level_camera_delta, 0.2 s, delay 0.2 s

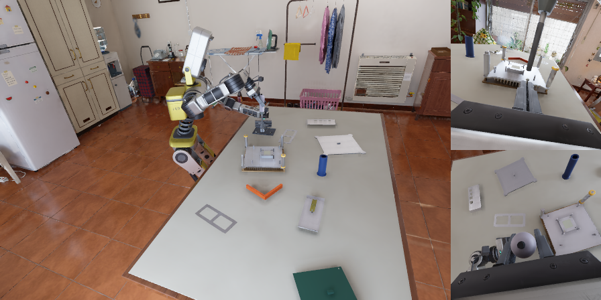R 175 595 1488, 55 82 -16, -27 -1 -96, 35. L 169 789 1517, -19 5 -98, -98 -1 19, 2. Base. Camera 873, -5 52 85, 100 9 0

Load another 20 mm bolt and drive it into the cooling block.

R500499500500500500480 L499500496500500499502 B500500500
